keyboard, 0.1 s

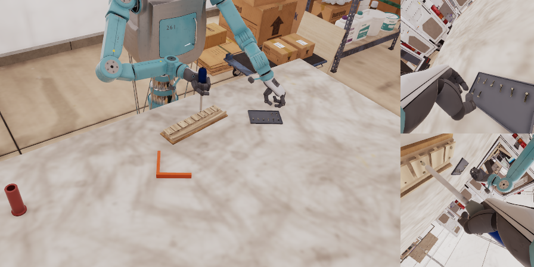R 75 888 1340, 27 4 -96, 96 1 27, 0, tips 37 63 103, 19 34 73, 6 33 72. L 395 1016 1442, 0 100 1, -90 0 44, 3, tips 18 -34 106, 18 -60 108, 6 -44 74. Base. Camera 1060, 4 64 77, 100 -6 0

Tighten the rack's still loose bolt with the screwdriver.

R> f1 L> x1
